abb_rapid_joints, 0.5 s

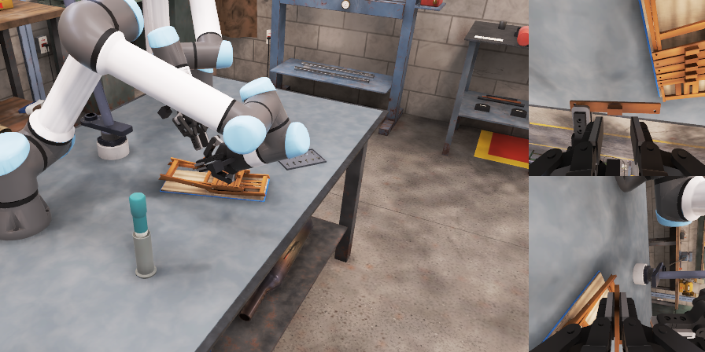R joints 13 36 77 52 80 103, 461 -152 158, -88 -3 -47, -47 12 88, 4. L joints 49 14 109 148 105 -133, 414 -98 197, 47 -14 -87, 2 99 -15, 28. Camera 1077 -1069 772, -38 78 -51, 89 45 3
T_ROB_R: MoveAbsJ [12.5,35.7,77.1,51.9,80.4,102.6], vmax, fine, tool0;
T_ROB_R: g_MoveTo 4.2;
T_ROB_L: MoveAbsJ [49.1,14.1,108.7,148.2,105.0,-133.1], vmax, fine, tool0;
T_ROB_L: g_MoveTo 27.8;

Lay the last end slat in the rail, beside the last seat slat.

T_ROB_R: MoveAbsJ [13.2,37.4,75.4,49.6,81.3,110.3], vmax, fine, tool0;
T_ROB_R: g_MoveTo 0.0;
T_ROB_L: MoveAbsJ [45.8,14.4,112.4,156.1,98.0,-135.9], vmax, fine, tool0;
